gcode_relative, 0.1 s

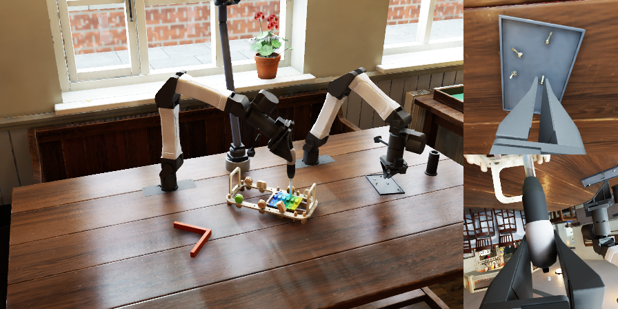R 334 65 191, 51 68 -54, -80 60 0, 34. L 326 479 34, 0 -1 -100, 26 96 0, 10. Camera 1708 -642 952, -84 30 -44, 34 94 -1

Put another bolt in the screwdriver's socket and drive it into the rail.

T1 G91 G1 X0.4 Y0.5 Z0.0 A-0.2 B0.1 C0.0 S24.0
T2 G91 G1 X0.0 Y0.5 Z-0.7
